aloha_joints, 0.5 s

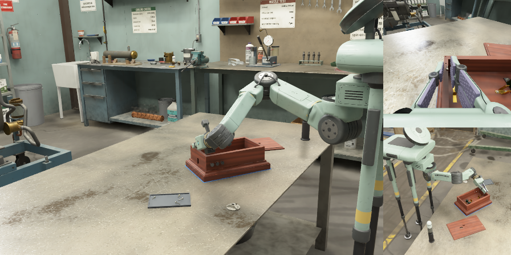R joints 24 109 -105 121 -132 110 127, 760 104 876, 76 -51 -40, -55 -83 1, 14. Torso joints 580. Base. Camera -55 1309 1359, 55 -79 -27, -82 -57 -3
[0.416, 1.910, -1.839, 2.113, -2.305, 1.920, 2.222, 0.12, 0.580, 0.000, 0.000, 0.000]

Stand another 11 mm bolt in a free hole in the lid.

[0.415, 1.907, -1.843, 2.113, -2.307, 1.919, 2.223, 0.09, 0.580, 0.000, 0.000, 0.000]
